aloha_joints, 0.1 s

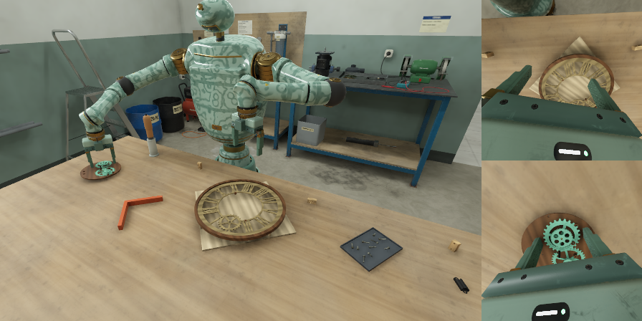R joints 72 47 -77 75 98 -91 -4, 561 -347 27, 5 -3 -100, -86 50 -5, 79. L joints 75 71 -68 134 122 -116 85, 367 290 172, 0 0 -100, 26 97 0, 110. Torso joints 286. Base. Camera 1095 697 578, -75 -45 -49, -51 86 -1
[1.313, 1.235, -1.196, 2.330, 2.124, -2.019, 1.477, 1.00, 1.259, 0.813, -1.347, 1.307, 1.718, -1.592, -0.074, 0.72, 0.286, 0.000, 0.000, 0.000]

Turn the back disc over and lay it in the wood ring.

[1.313, 1.234, -1.196, 2.330, 2.125, -2.020, 1.477, 1.00, 1.255, 0.814, -1.347, 1.309, 1.712, -1.586, -0.074, 0.72, 0.286, 0.000, 0.000, 0.000]
